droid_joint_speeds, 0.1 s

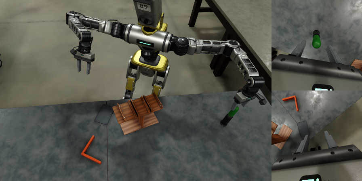R joints 129 75 -110 128 -91 83 52, 406 -290 1063, 42 0 -91, 0 -100 0, 50. L joints 79 108 -77 85 -88 90 19, 243 648 976, 4 4 -100, 67 -75 0, 70. Torso joints 395. Base. Camera 1042 269 1880, -59 -20 -78, -36 93 3

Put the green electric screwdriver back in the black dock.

[0.01, 0.00, 0.01, -0.01, 0.02, 0.01, -0.01, 0.54, 0.07, -0.08, 0.35, -0.08, -0.09, 0.41, -0.01, 0.37, -0.007, 0.000, 0.000, 0.00]
